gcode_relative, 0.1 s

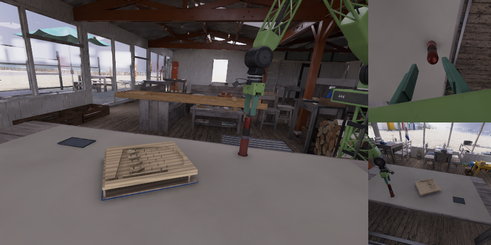R 832 72 214, 1 1 -100, -8 -100 -1, 56. Base. Camera 1276 830 379, -17 -95 -26, -98 17 5

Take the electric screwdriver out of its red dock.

G91 G1 X0.0 Y-0.8 Z-1.2 A-0.2 B-0.1 C-0.5 S56.4
